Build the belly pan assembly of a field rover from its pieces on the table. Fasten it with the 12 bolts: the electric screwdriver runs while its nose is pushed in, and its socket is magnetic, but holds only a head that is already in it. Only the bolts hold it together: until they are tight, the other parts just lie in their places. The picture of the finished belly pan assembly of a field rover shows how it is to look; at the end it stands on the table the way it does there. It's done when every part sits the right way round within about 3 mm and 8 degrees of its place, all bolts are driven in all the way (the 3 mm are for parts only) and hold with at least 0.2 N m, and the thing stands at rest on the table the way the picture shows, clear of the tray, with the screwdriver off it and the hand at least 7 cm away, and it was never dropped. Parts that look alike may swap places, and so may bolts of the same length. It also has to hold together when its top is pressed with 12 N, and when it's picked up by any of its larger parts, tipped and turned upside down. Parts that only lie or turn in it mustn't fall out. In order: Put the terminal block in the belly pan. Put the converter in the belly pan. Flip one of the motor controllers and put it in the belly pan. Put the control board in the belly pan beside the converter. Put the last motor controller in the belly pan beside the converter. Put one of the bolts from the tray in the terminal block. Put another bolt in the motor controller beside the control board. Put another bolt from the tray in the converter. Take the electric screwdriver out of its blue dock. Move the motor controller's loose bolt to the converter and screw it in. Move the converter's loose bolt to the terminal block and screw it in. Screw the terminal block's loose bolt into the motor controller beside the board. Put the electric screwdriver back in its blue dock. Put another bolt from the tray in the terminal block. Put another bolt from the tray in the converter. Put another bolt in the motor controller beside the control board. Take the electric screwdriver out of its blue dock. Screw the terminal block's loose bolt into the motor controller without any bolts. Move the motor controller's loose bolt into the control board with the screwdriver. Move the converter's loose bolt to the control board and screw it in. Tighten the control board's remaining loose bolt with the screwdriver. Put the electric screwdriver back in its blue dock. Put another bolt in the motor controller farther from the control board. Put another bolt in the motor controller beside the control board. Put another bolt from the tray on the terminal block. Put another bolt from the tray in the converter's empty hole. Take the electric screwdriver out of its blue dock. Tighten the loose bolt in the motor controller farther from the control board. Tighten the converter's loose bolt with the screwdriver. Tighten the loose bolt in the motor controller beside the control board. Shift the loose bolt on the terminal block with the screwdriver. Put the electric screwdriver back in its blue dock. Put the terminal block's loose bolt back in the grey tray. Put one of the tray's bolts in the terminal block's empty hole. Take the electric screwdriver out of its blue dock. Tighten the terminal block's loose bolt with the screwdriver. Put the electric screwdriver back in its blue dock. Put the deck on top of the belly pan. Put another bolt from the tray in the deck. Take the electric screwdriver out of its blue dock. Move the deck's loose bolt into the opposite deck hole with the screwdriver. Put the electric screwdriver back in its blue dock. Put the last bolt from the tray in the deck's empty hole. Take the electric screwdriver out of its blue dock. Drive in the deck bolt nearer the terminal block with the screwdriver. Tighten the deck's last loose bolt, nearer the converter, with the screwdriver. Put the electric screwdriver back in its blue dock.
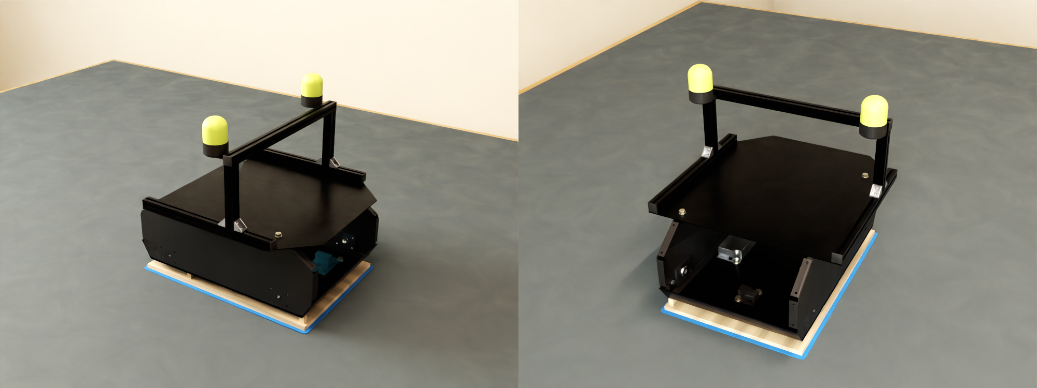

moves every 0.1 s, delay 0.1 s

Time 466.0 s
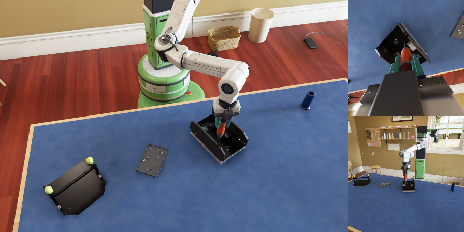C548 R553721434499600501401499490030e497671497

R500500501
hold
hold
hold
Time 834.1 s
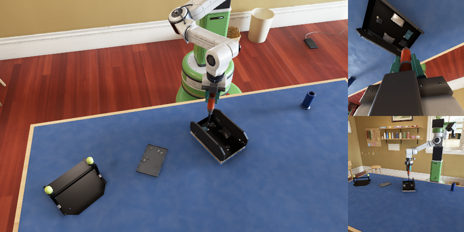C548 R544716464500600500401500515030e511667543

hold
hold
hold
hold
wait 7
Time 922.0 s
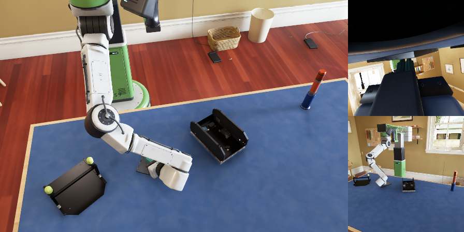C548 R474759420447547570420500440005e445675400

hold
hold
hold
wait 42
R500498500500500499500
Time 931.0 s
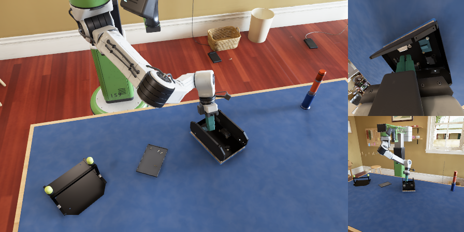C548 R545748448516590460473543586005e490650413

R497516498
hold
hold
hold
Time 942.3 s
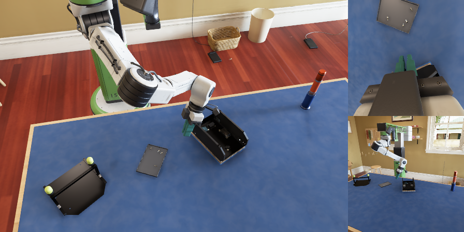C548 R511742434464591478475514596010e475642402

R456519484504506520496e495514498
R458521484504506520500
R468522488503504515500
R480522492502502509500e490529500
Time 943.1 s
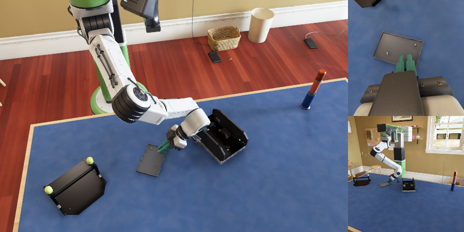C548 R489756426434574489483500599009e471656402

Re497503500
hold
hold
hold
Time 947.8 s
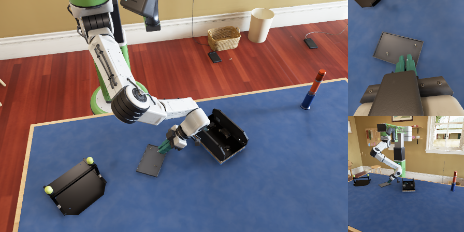C548 R489756426434574489483500599009e470657402

R498501501
R498502501
R499503500
R500504500
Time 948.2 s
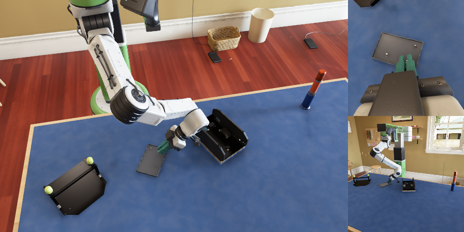C548 R488757426434574489483499599009e470657402

R500504501
R500504501
R500503500
R499502500
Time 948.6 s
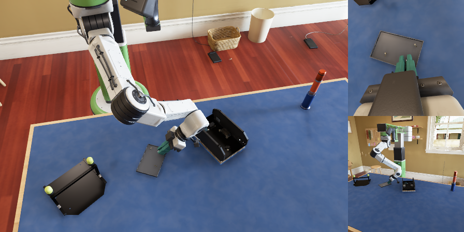C548 R488759426434574489483499599009e470659402

R499501500
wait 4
R500500500500500500491
hold
hold
hold
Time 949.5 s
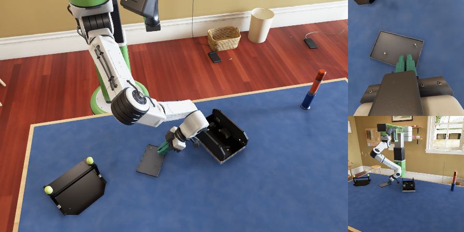C548 R488760426434574489483499599009e470659402

hold
hold
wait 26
R500496500
R498485499500502499500
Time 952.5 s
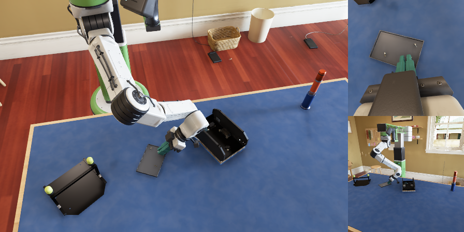C548 R488760426434574489483499599006e470659402

R495478497500507498500
R491485495500517498500e478487488
R487495492500524498500
R485499491500528499500
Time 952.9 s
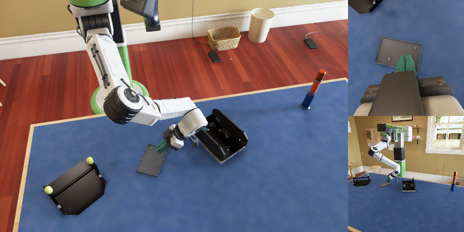C548 R486753425435576497495500600006e464654399

R486500491500528500500
R487503492501525502500e474503495
R489506493501521503500
R494511496501512502500
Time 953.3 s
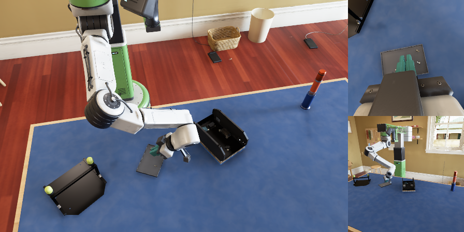C548 R480754421439575525538500593006e449656395

R498514499500504500500
R500512500
R500507500500500500500
hold
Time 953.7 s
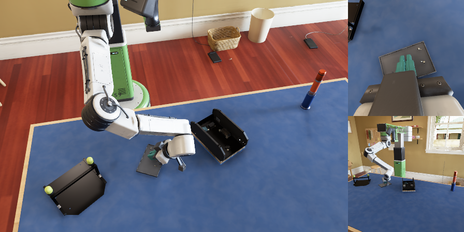C548 R479759420441575530545500589006e448659395

hold
R500500500
hold
hold
R500500500500500500514
R500500500500500500504
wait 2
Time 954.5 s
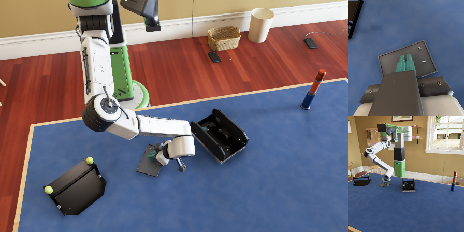C548 R479760420440574530545500589006e448660396

hold
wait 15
R500499500
R500491499498503501500
R499481498495506503500e500484496
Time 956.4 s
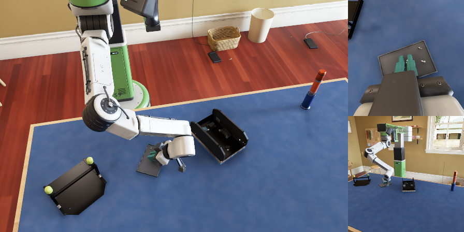C548 R479759420440574530545500589010e448659395

R499482496491512507500
R499490495486518511500
R498496494483522513500
R497498494482522513503e509495501
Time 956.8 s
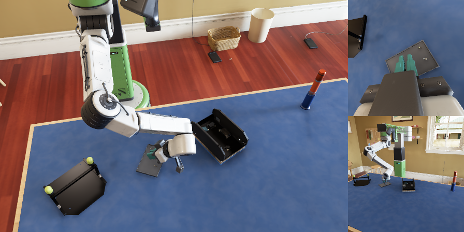C548 R478753418438572531561520576010e450655395

R497499494482522513500
R497499493482522513500
R497499494482521513500e501505501
R497499495482521513497
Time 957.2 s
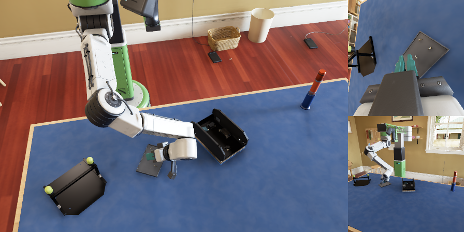C548 R477753415435569533575550544013e452654395

R497499495481521513500
R497498495481520514500
R497498496481520514506
R497499497481519514500e505501501
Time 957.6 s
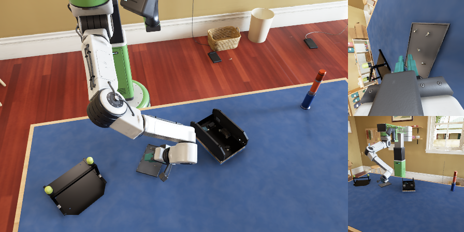C548 R476752413432565534571569509009e454654396

R498499496480519514500e500506501
R498498496480519514500
R498497497480519514500
R498498498480518514500
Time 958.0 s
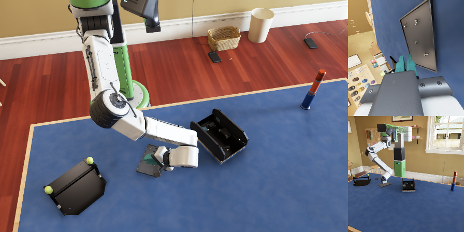C548 R475752412429561536549579464009e456655396

R498498497479518515500
R499498498479518515500
R500498498479518514500
R500498498479517514500e504504502
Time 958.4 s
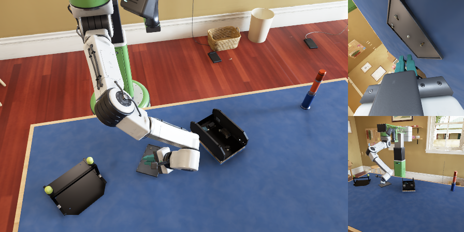C548 R474751411426556537518570431009e460655397

R500498499478517515500
R500499499478516515500
R501499499478516515500
R501499499478516515500
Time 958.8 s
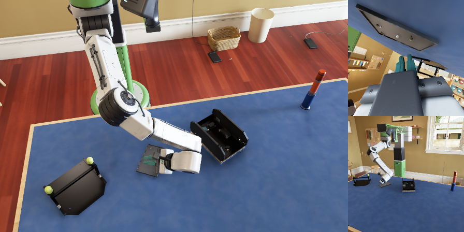C548 R474751410424553538490548413009e462656398

R501501500479515515500e507508505
R503504501479514514500
R503511504483511511500
R504515506489508508500
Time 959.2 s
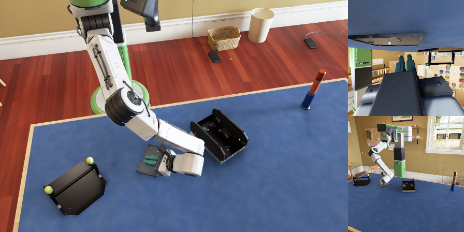C548 R475751410422548539462513408009e466658401

R502512505494504504500
hold
R500500501500500500500
hold
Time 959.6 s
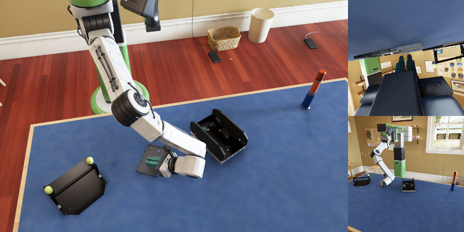C548 R476756412421547540455500411009e469662403

hold
hold
hold
hold
R500500500
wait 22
R500500501500501500500
R503500506500504500500
R505500512500507500500
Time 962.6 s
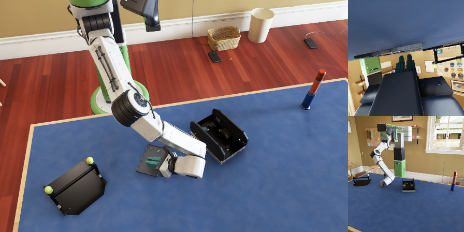C548 R476756412421547540455500411009e469662403

R506500516500509500500
R506500515500509500500
R505501512
R503502508500502500500
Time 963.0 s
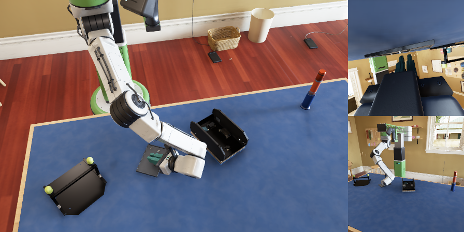C548 R479756418426547549445500417009e468663403

R502504505
R501505502
R500504500
R500503500
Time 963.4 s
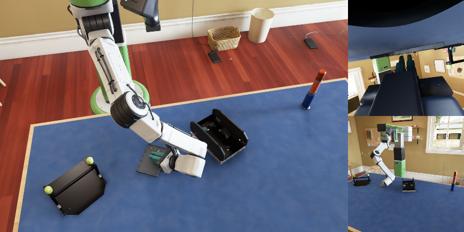C548 R480758420427546550443500418009e468665403

R500503500
R500503500
hold
hold
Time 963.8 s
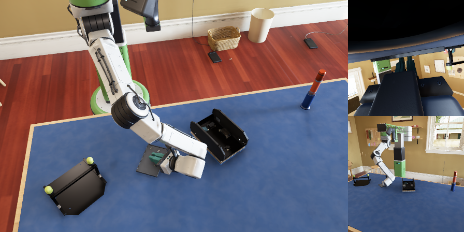C548 R480759420427546550443500418009e469666404

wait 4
R500501500
R501501500
hold
hold
hold
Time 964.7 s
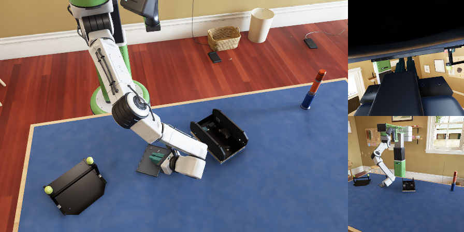C548 R480759420427546550443500418009e469666404

hold
hold
R500501500499500500491
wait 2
R499501500500500499500
hold
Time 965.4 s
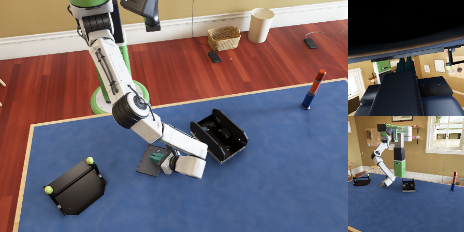C548 R480759420427546550443500418006e469666404

hold
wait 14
R500499501
R502488501500499499500
R505474501501498497500e496475490
